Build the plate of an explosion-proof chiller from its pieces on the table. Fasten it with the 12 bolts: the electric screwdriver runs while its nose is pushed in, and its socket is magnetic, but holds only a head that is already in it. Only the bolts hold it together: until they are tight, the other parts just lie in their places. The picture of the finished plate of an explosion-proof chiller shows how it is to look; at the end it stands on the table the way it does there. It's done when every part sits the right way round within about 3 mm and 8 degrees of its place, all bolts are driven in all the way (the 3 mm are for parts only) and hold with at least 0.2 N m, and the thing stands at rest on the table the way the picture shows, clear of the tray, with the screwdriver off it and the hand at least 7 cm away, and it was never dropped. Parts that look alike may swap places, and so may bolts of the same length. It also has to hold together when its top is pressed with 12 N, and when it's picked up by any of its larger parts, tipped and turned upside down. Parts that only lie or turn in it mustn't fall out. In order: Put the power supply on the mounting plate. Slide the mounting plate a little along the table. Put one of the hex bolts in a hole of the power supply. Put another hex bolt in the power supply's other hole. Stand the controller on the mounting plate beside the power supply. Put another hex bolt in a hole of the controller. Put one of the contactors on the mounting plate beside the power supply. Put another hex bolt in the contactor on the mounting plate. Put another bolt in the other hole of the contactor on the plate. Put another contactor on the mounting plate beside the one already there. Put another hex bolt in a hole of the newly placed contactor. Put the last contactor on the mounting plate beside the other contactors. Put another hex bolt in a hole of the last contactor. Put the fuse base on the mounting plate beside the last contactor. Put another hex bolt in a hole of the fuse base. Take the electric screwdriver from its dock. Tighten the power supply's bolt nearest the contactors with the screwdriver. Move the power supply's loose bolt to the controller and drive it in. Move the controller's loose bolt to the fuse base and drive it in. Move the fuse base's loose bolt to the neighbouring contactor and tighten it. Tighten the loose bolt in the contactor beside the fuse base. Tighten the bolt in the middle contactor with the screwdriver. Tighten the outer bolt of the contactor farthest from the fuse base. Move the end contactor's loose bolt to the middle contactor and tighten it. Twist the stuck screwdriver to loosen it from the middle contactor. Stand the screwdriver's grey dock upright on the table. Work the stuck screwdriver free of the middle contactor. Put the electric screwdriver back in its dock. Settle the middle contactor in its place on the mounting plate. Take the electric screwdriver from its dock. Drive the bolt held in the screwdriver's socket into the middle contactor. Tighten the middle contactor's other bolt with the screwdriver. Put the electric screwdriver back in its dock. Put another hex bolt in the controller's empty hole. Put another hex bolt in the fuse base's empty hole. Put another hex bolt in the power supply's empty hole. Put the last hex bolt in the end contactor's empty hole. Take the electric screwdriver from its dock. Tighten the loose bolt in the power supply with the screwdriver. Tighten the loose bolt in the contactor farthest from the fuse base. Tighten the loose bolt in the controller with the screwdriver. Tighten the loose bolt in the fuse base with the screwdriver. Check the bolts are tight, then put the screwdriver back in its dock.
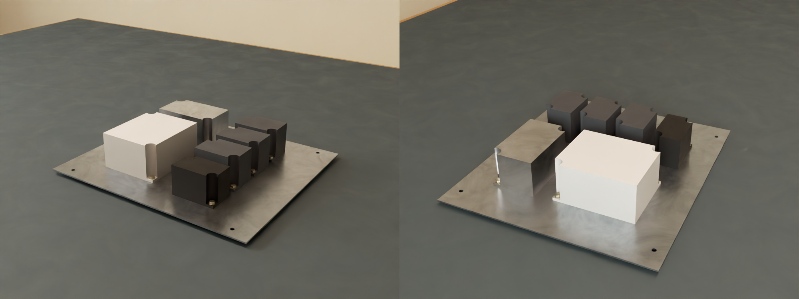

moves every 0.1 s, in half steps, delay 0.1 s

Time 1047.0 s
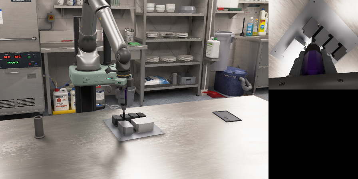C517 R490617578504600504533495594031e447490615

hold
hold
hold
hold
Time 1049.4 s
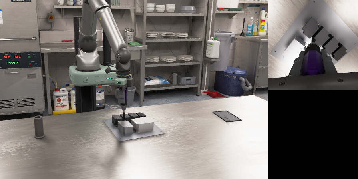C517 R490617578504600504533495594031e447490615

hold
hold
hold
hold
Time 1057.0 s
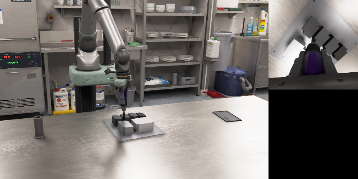C517 R490618578506600504533495594031e446490614

R502498499499500498500
R500506497502500499500
R500514494503500497500
R499520493506500498500
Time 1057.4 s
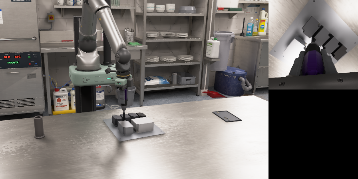C517 R491618578505600504533494594031e447490615

R499514490507500496500
R497512490508502494500
R495504491506502492500
R495496491505502490500
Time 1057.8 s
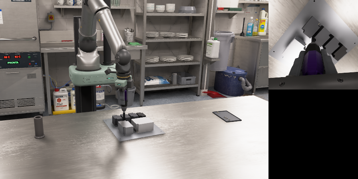C517 R491618577505600507532492594031e446492613

R495498494505502490500
R495506497502502490500
R497512500499502493500
R498518501498500494500
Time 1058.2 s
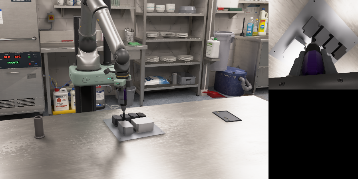C517 R490618577507600506533492594031e445491613

R501514502496500495500
R501510502497504497500
R501502502496504498500
R501494502
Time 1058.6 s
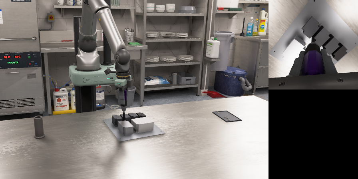C517 R491618578506600503533495594031e447490615

R501496502497500497500
hold
hold
hold
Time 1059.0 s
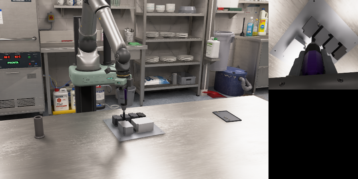C517 R490617578506600503533495594031e447489615

R501500502
hold
hold
hold
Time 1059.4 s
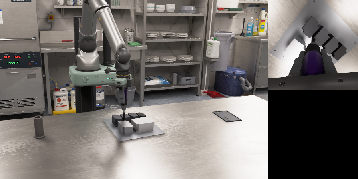C517 R490617578506600503533495594031e447489615

hold
hold
hold
hold
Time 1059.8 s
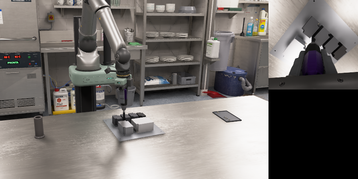C517 R490617578506600503533495594031e447489615

hold
hold
hold
hold
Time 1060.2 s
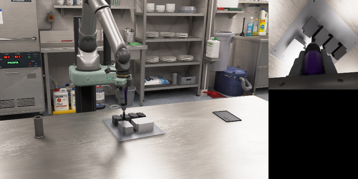C517 R490617578506600503533495594031e447489615

hold
hold
hold
hold
